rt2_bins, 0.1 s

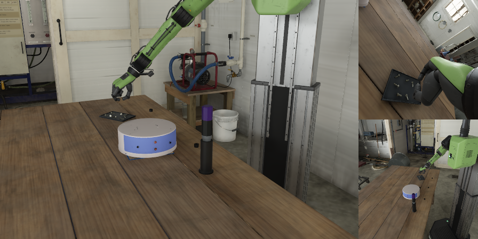R 145 -699 79, -2 -24 -97, 95 -32 6, 4, tips 18 33 106, 18 61 108, 6 43 74, -10 40 66. Base. Camera 1361 415 508, -80 -52 -31, -54 84 -1

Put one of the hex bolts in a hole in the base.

0 128 128 119 128 128 128 245 128 128 128 128 128 128 128 128 128 128 128 128 128 128 128
